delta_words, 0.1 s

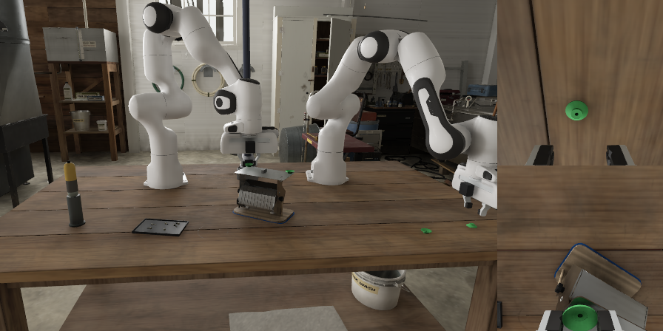R 3 311 1173, 0 100 0, 100 0 9, 29. L 715 408 1000, 0 100 0, 9 0 -100, 46. Camera 473, 0 27 96, 100 -1 0

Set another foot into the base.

R right 0 tipaway 0 open 15 L tipaway 0
